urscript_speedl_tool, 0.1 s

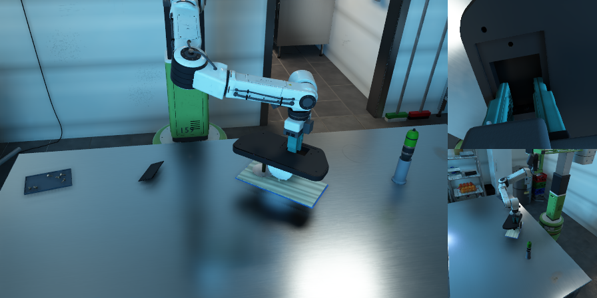R 229 712 1087, 0 100 3, -55 3 -84, 27. Base. Camera 844, 0 55 84, 100 0 0

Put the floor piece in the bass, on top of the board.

speedl(in_tool([0.006, -0.002, 0.001, 0.00, 0.00, 0.00]), a=5)
rq_move(148)
set_base([0.000, 0.000, 0.00])
